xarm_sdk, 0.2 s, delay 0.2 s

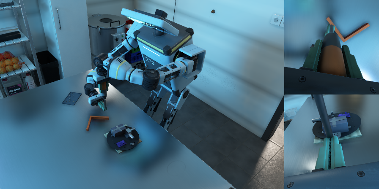R 532 -12 98, 0 98 -19, 100 0 0, 2. L 533 -4 261, -1 2 -100, 100 0 -1, 34. Base. Camera 1127 1029 1113, -53 -60 -60, -77 64 5
right.set_servo_cartesian([531.6, -12.1, 98.3, -179.7, -79.1, 89.5])
right.set_gripper_position(14)
left.set_servo_cartesian([533.3, -3.6, 260.6, -179.4, -1.3, 89.8])
left.set_gripper_position(261)
base.move(0.0, 0.0, 0.0)

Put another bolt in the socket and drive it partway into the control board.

right.set_servo_cartesian([531.0, -12.0, 99.2, -179.9, -79.1, 89.7])
right.set_gripper_position(22)
left.set_servo_cartesian([533.3, -3.6, 260.6, -179.3, -1.3, 77.9])
left.set_gripper_position(0)
base.move(0.0, 0.2, 0.0)
